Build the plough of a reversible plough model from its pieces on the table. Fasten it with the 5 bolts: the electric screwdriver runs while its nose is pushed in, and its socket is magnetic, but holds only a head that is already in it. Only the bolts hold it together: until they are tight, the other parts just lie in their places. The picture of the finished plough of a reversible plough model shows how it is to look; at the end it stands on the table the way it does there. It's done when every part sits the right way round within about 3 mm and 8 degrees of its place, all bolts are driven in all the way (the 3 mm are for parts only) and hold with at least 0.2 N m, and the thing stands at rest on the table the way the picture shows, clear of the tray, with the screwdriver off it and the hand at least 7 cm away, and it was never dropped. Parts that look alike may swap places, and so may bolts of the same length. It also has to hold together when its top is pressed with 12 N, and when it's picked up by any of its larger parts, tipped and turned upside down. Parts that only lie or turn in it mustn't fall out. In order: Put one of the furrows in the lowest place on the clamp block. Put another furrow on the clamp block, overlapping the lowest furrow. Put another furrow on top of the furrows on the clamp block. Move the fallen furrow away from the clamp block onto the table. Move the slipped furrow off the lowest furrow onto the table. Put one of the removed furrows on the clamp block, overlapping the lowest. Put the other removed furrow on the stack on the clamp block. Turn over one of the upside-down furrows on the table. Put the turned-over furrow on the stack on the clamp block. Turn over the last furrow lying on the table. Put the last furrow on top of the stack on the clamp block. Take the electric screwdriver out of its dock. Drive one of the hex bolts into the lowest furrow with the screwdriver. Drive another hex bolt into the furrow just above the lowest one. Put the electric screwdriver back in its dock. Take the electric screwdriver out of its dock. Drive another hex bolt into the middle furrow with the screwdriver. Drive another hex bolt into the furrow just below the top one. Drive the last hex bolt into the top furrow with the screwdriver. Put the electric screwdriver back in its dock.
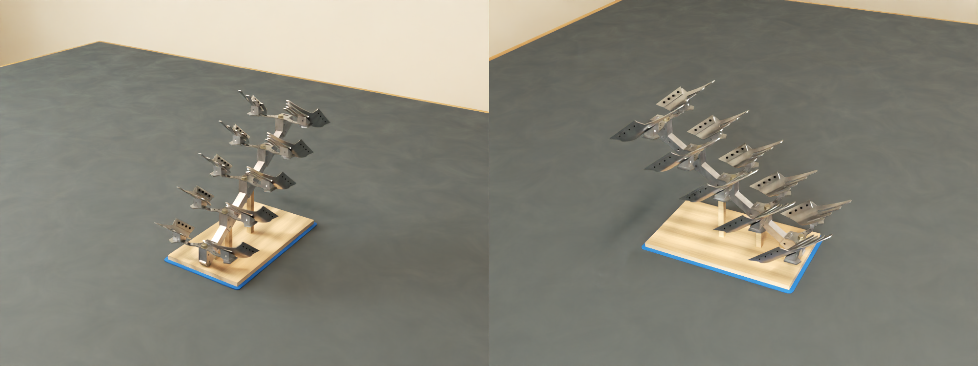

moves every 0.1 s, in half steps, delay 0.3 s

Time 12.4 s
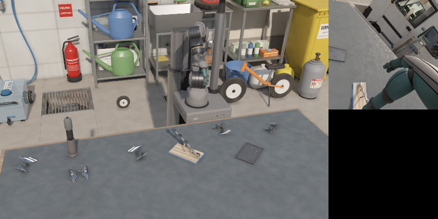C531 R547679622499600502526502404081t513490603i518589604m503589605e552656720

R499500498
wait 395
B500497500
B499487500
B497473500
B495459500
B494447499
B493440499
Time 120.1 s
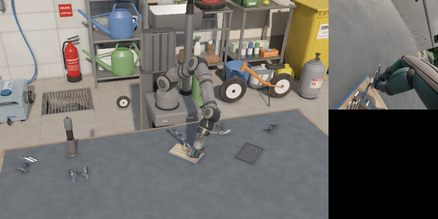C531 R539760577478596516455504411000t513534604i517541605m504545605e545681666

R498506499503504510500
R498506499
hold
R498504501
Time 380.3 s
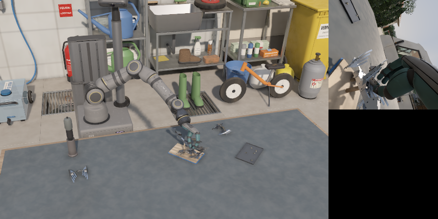C531 R538752584494586449572468438014t512526604i518552605m503553605e464691673

Ri500495500m500496500
Rt500504500i500495500m500496500
Rt500504500i500495500m500496500
Rt500499500i500495500m500496500
Ri500496500m500495500
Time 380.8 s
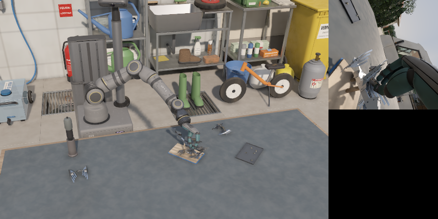C531 R538752584494586449572468438007t512529604i518548605m503549605e464691673

Rt501502499i500498499m501500500
Rt501507498i500497498m500500499
Rt501511497i499494497m500500499
Rt501511497i499496498m500499499
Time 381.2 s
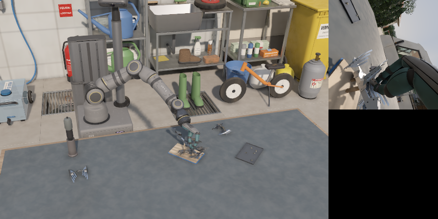C531 R538752584494586449572468438003t512529604i518544606m503544605e464691673

Rt501511497i500496498m500498500
Ri500496498
Rt502511497i500496498m500498499
hold
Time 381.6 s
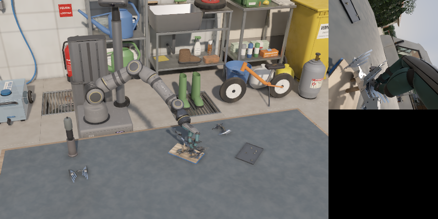C531 R538752584494586449572468438000t512531604i517541605m503544604e464691673

hold
hold
hold
hold
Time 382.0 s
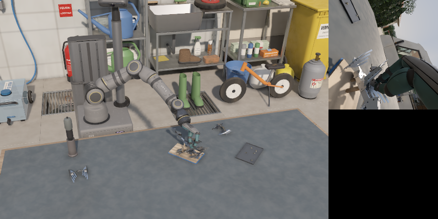C531 R538752584494586449572468438000t512531605i518541605m503544604e464691673

hold
hold
hold
hold
Ri499497498
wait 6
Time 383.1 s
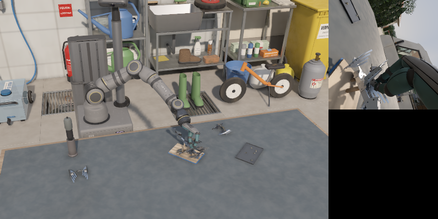C531 R538752584494586449572468438000t512531605i517541605m503544604e464691673

hold
hold
hold
hold
hold
hold
hold
hold
hold
hold
hold
Rt502511496
hold
hold
Ri500497498
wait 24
Ri500497498
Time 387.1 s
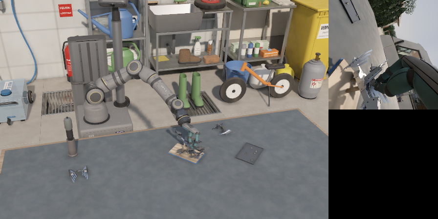C531 R538752584494586449572468438000t512531604i517542605m503544604e464691673

hold
Ri500497498
Ri500497498
Ri500497498
Ri500497498
Ri500497498
Ri500497498
Ri500497498
hold
hold
hold
hold
hold
hold
Rt502511496
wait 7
Rm500497498
hold
hold
Rm501498499
hold
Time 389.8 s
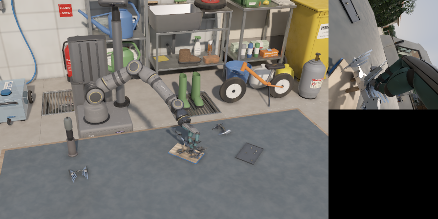C531 R538752584494586449572468438000t512531604i518542605m503544604e464691673

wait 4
Rt503511496
hold
hold
hold
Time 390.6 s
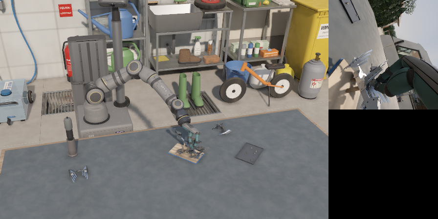C531 R538752584494586449572468438000t512531604i518542605m504544604e464691673

hold
hold
hold
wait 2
Ri499496498
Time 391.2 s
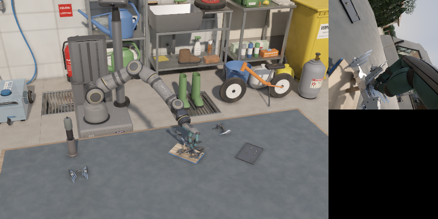C531 R538752584494586449572468438000t513532604i518542605m504544604e464691673

hold
hold
Rt502511496i500496498
hold
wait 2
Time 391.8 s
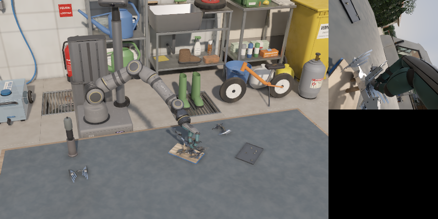C531 R538752584494586449572468438000t513532604i517542605m504544604e464691673

Ri500497498
hold
hold
Ri499497498
Ri499497498
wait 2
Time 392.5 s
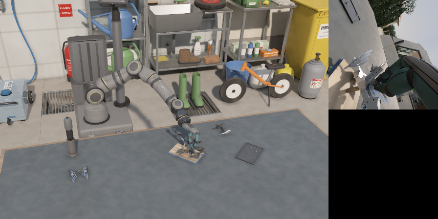C531 R538752584494586449572468438000t513532604i518542605m504544604e464691673

Ri500496498
hold
hold
Ri500497498
hold
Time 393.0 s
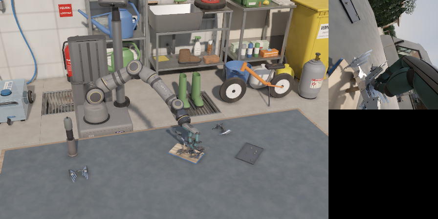C531 R538752584494586449572468438000t513532604i518542605m504544604e464691673

hold
Ri499497498
Ri499497498
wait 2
Ri500496498
hold
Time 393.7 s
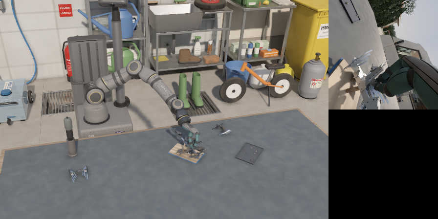C531 R538752584494586449572468438000t513532604i517542605m504544604e464691673

hold
Ri499497498
hold
hold
Ri500496498
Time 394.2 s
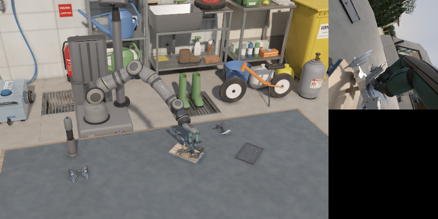C531 R538752584494586449572468438000t513532604i518542605m504544604e464691673

Ri500496498
Ri500496498
hold
hold
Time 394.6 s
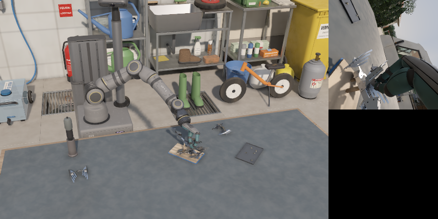C531 R538752584494586449572468438000t513532604i517542605m504544604e464691673

Rt501511496
hold
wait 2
Rt502511496
hold
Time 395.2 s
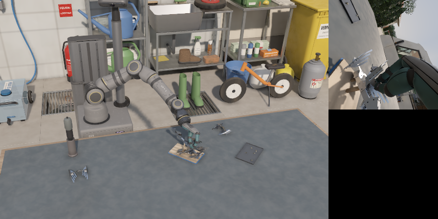C531 R538752584494586449572468438000t513532604i518542605m504544604e464691673

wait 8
R498498499
hold
R494496500m500498500
R492494500
R490490501
R488488501
R487486499
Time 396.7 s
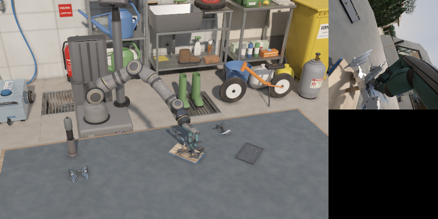C531 R537752585494586449572468438000t512532604i518542605m504544604e464690673

R487486499
R487486497
R486484494
R485480490
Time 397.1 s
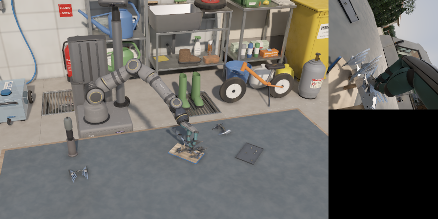C531 R536750585494586449572468438000t513532604i518542605m504544605e463689674

R482478486m500498498
R479476483
R478476481
R478478481t501505499i500497498m500499500
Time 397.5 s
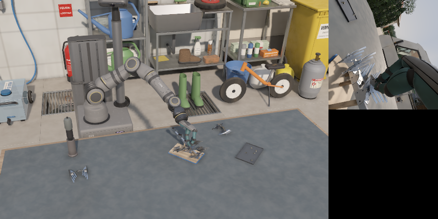C531 R534748584494586449572468438000t512532604i518542605m504544605e462687674

R480478481t501505499
R502502501
Rt502505499i500498499m500498500
hold
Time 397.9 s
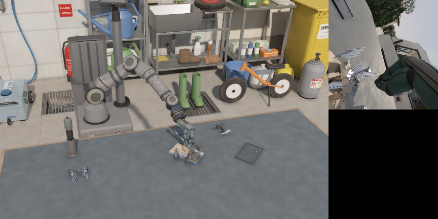C531 R531744581494586449572468438000t512538602i517538604m504543603e460684673

Rt502506498
Rt502506498
Rm500498499
hold
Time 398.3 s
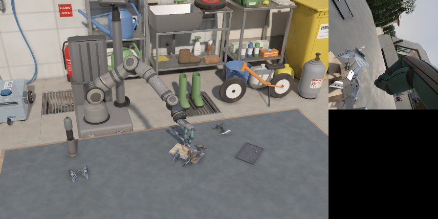C531 R531745582494586449572468438000t512538603i518537603m504542604e460684673

hold
hold
hold
hold
hold
hold
hold
hold
hold
hold
hold
hold
hold
hold
hold
hold
hold
hold
hold
hold
hold
hold
hold
hold
Rm500498500
hold
hold
Rt502506498m500498499
hold
hold
hold
Ri499499499
hold
hold
Ri500498499
hold
hold
hold
hold
hold
hold
hold
hold
hold
hold
hold
hold
hold
hold
hold
hold
hold
hold
hold
hold
hold
hold
hold
hold
hold
hold
hold
hold
hold
hold
Ri499499499
hold
hold
Ri500498499
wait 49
R498494501t503514494i499493496m500495498
R497486505t505525486i498485491m501491495
R498470507t507532479i498480487m501489493
R499448511t506523487i498486492m502492496
R498424509t506524483i498486490m502491494
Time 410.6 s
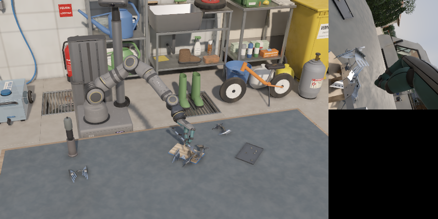C531 R531745582494586449572468438000t511540603i517537603m503540604e460684673

R497402505t506523483i498485490m502490494
R498386499t506520486i498487491m502493496
R500376492t506520486i498486490m501495497
R499372488
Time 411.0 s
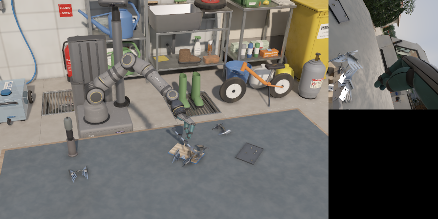C531 R531736584494586449572468438000t511550598i517532601m503536601e457680673

R497372488
R492382488503504497500t506519486
R490400488507508496500i498487491
R486426485512514492500
